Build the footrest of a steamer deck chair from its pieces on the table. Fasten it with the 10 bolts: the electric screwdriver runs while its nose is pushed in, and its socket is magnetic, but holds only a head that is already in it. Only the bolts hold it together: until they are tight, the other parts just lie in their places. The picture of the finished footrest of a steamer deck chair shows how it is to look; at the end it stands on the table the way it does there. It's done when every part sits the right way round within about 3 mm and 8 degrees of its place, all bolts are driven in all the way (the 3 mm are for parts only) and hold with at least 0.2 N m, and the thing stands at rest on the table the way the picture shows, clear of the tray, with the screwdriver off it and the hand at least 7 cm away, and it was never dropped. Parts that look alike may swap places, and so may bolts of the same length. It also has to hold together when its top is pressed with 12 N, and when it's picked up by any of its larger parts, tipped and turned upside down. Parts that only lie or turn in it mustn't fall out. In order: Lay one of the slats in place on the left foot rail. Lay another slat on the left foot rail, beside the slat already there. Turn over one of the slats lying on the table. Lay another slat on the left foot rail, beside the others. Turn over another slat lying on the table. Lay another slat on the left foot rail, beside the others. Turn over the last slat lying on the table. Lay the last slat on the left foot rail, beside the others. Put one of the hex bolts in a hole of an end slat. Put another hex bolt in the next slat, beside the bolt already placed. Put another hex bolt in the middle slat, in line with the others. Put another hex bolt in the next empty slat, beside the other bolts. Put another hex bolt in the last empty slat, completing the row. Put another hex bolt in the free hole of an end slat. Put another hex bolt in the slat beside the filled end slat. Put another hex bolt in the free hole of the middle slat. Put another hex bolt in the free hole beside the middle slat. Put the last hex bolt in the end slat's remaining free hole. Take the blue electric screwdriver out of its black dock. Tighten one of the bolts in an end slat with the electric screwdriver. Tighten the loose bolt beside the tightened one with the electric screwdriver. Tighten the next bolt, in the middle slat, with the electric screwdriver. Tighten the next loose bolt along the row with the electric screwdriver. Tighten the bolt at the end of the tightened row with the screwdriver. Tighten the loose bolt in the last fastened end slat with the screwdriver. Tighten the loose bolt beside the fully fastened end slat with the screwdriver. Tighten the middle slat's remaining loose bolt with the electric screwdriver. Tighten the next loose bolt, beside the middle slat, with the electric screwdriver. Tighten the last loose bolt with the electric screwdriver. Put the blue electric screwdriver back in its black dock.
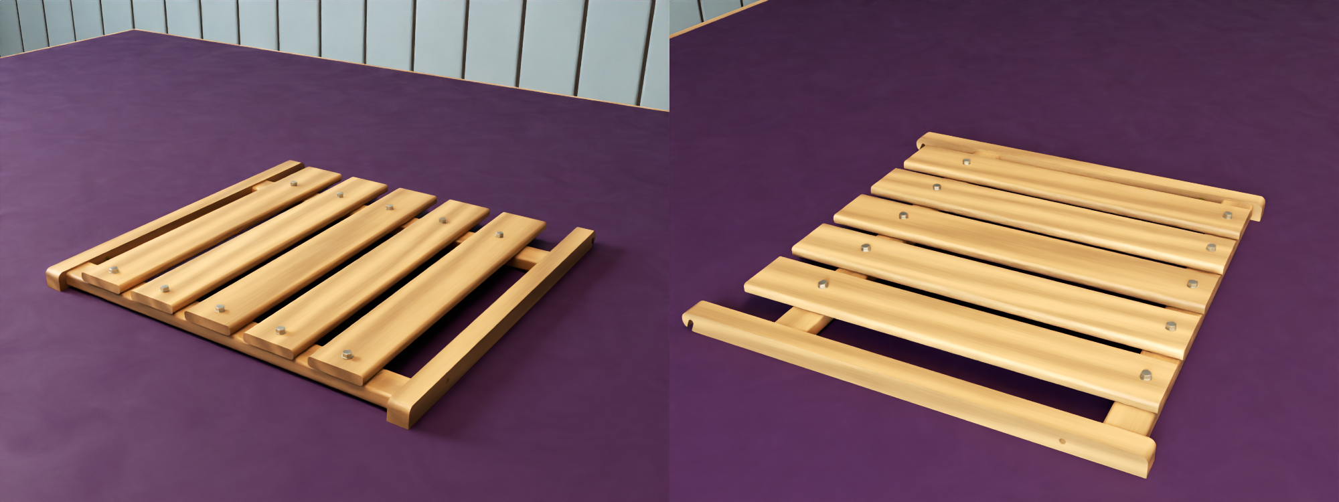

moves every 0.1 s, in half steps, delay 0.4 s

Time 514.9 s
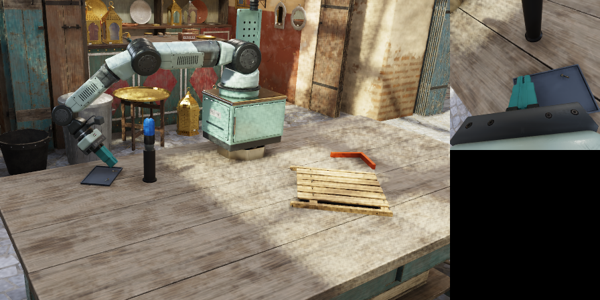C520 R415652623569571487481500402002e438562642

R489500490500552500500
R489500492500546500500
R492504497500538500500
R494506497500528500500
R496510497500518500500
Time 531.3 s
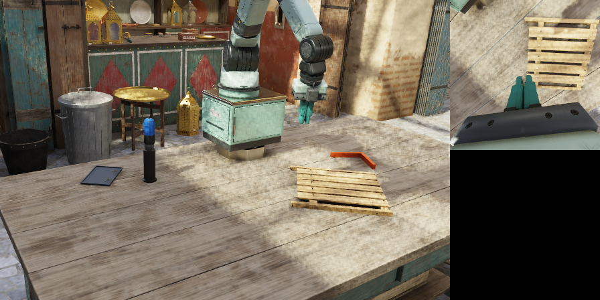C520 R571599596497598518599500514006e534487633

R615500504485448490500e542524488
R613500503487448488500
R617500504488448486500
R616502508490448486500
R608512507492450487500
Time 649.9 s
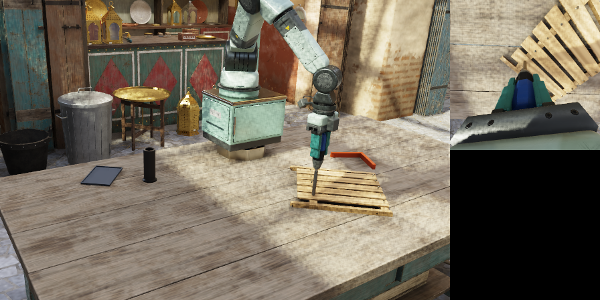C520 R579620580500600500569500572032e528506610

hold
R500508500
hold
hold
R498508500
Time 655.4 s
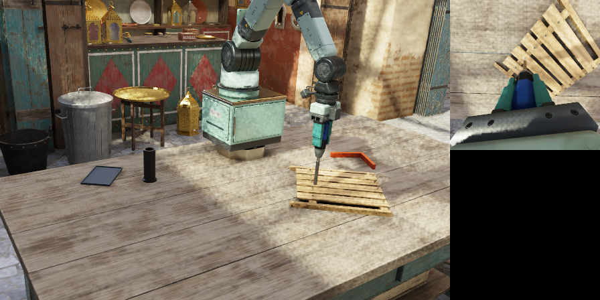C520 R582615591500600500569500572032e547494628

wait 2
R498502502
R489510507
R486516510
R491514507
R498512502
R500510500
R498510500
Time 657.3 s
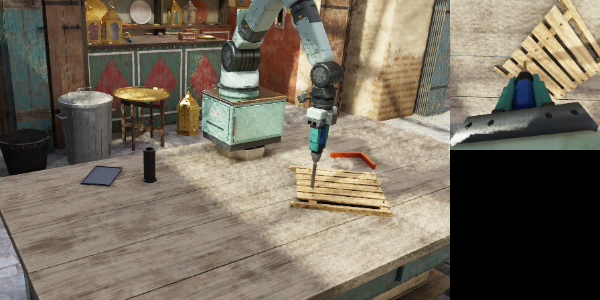C520 R581619592500600500569500572032e547495627

R498508500500500500500
hold
hold
hold
R500508502
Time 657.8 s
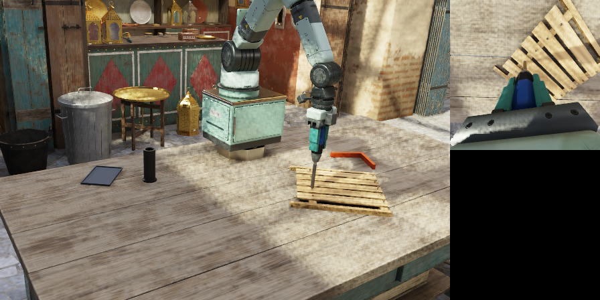C520 R581620592500600500569500572032e547495627

hold
hold
hold
R498508500
hold
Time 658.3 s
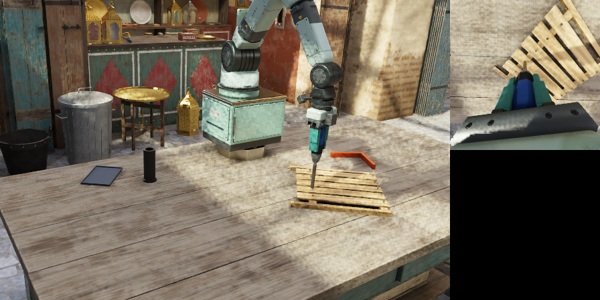C520 R581620592500600500569500572032e547495627

hold
hold
R500508502
hold
hold
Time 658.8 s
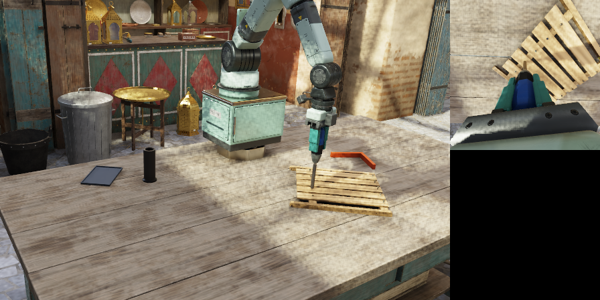C520 R581620592500600500569500572032e547495627

hold
R498508500
hold
hold
hold
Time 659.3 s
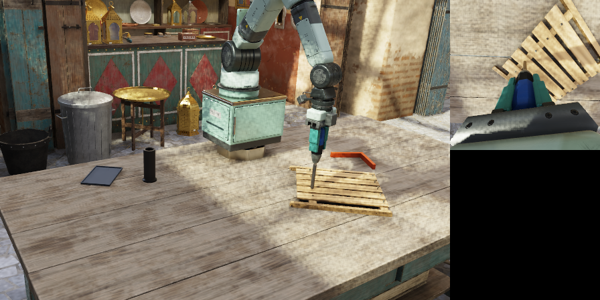C520 R581620592500600500569500572032e548495627

hold
R500508500
hold
hold
hold
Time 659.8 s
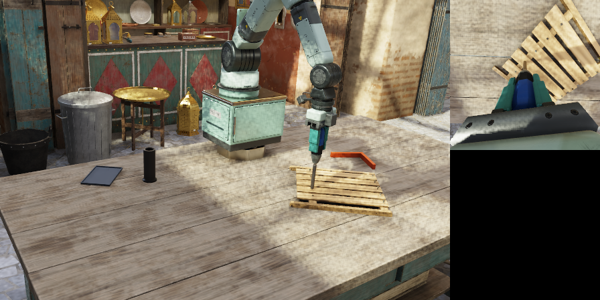C520 R581620592500600500569500572032e547495626

R498508502
hold
hold
R500508500
hold
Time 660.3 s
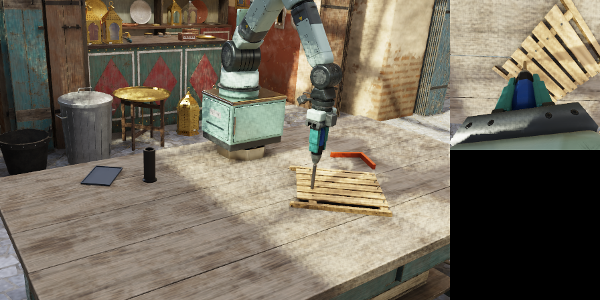C520 R581621592500600500569500572032e548496626

hold
hold
hold
hold
R498508502
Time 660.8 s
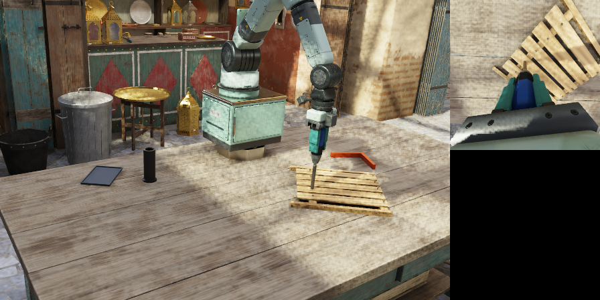C520 R581621592500600500569500572032e548496626

hold
hold
R500508500
hold
hold
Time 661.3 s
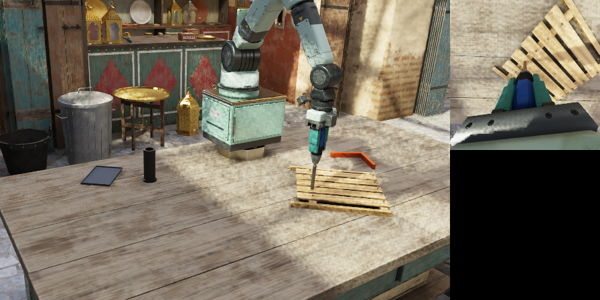C520 R581621592500600500569500572032e548496626

hold
hold
hold
hold
hold
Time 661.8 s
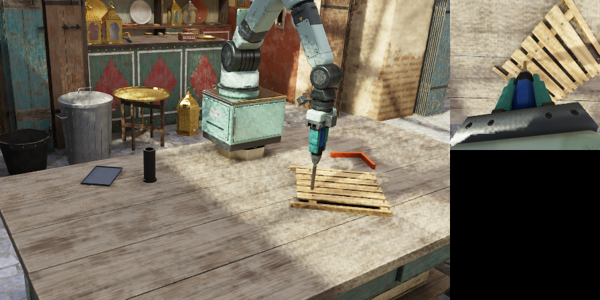C520 R581621592500600500569500572032e548496626

hold
Re532502515
hold
hold
hold
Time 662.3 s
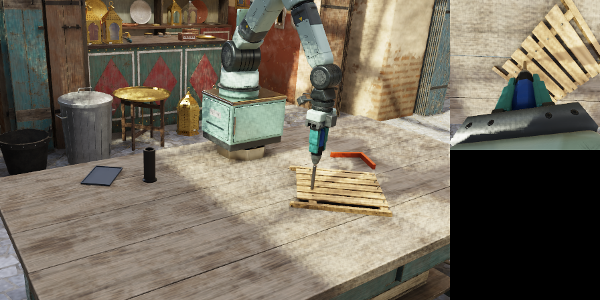C520 R581621592500600500569500572032e548496626

hold
hold
hold
hold
hold
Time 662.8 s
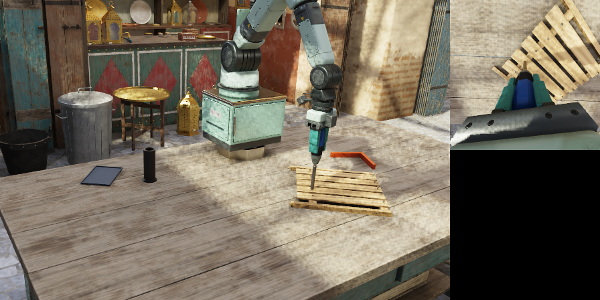C520 R581621592500600500569500572032e551495628

hold
hold
hold
hold
hold
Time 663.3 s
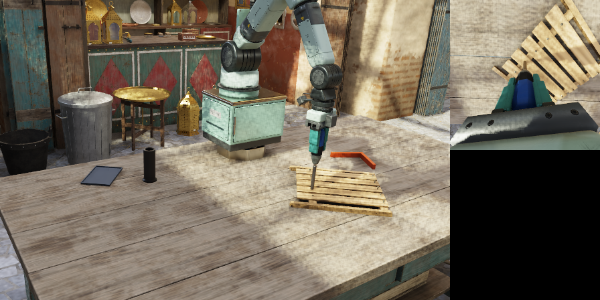C520 R581621592500600500569500572032e551495628

hold
hold
hold
hold
hold
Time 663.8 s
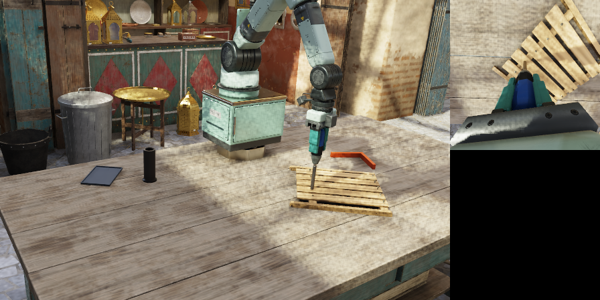C520 R581621592500600500569500572032e551495628

hold
hold
hold
hold
hold
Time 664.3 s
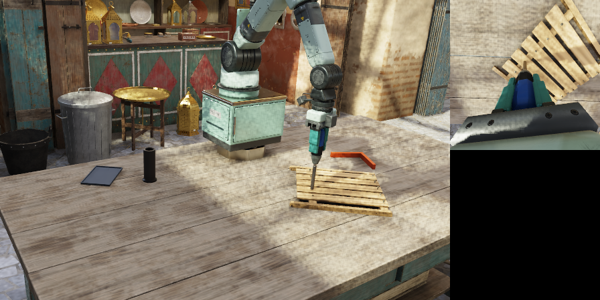C520 R581621592500600500569500572032e551495628

hold
hold
hold
hold
hold
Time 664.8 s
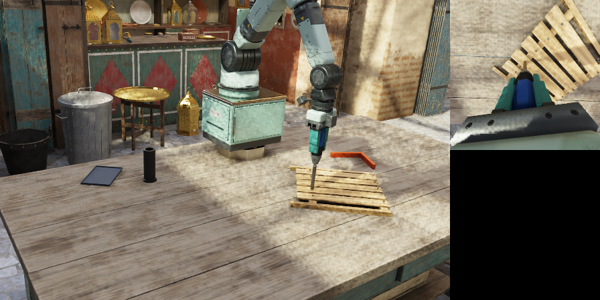C520 R581621592500600500569500572032e551495629

hold
hold
hold
hold
hold
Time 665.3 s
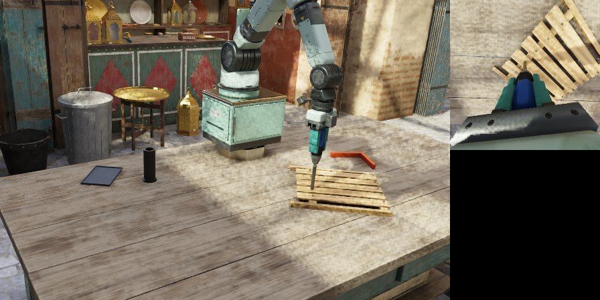C520 R581621592500600500569500572032e551495628

hold
hold
R500506502
R503500506495500503500
R507494511491500507500
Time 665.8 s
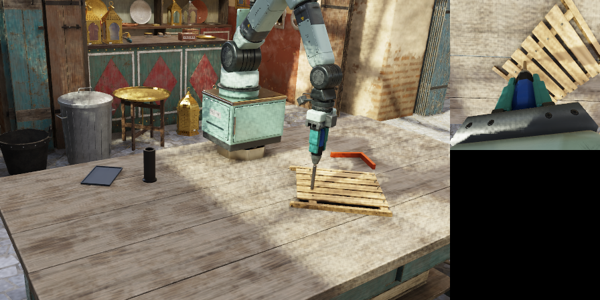C520 R581621592500600500569500572032e551495629

R516498518486500514500
R521504523481502520500
R526506530477500523500
R524508530479500523500
R524510528481500522500
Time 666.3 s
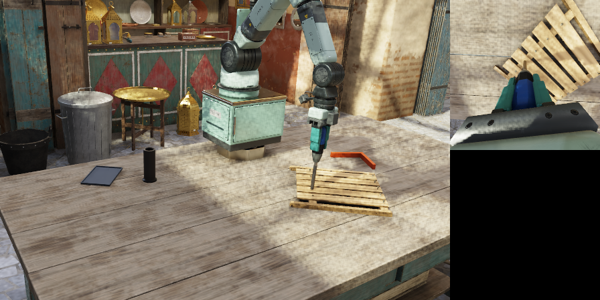C520 R582620594497600495569506572032e554494632

R523508523483500520500
R516502516488500513500
R509492511
R498478502505500493500
R492470501514500486500
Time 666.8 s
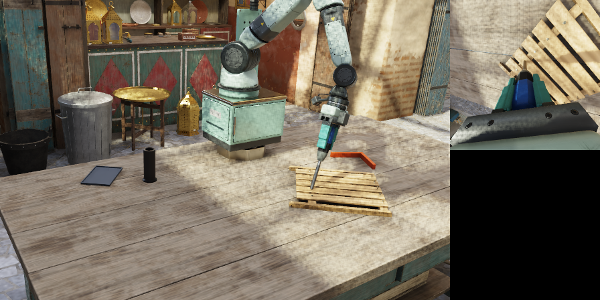C520 R588622600476594475565535567032e576497650

R487472506521500483500
R486476514523500479500
R486484510523500477500
R485488504521500479500
R484494498521500481500
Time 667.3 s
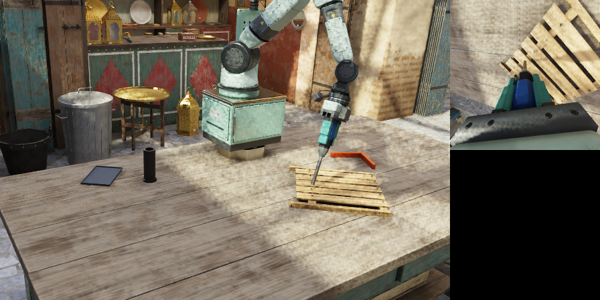C520 R589618602478595477566531568032e575496653

R487496494516500484500
R491498495509500491500
R494498499505500495500
hold
hold
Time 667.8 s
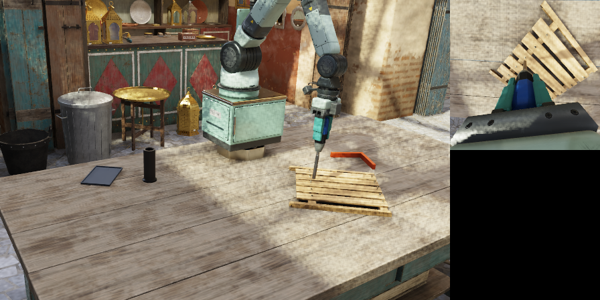C520 R585615604497600496570505572032e557489642

hold
hold
hold
hold
hold
hold
